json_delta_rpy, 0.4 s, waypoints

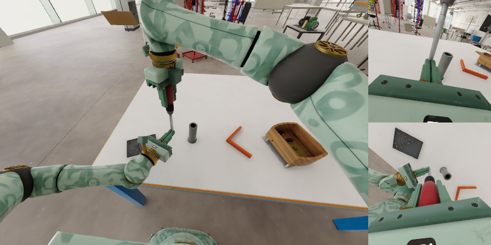R 505 92 1041, -1 0 -100, 87 -49 0, 35. L 495 95 872, 91 -42 -8, -42 -91 0, 2. Base. Head 6 48. Camera 176 8 1299, 67 6 -74, 10 -100 0

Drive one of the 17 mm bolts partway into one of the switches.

{"right": {"position": {"x": 0.2, "y": 0.1, "z": -5.1}, "rotation": {"roll": 0.0, "pitch": -0.4, "yaw": -0.5}, "grip": 0.23}, "left": {"position": {"x": 0.5, "y": 0.2, "z": 1.3}, "rotation": {"roll": 0.0, "pitch": -0.2, "yaw": 0.0}, "grip": 0.04}}
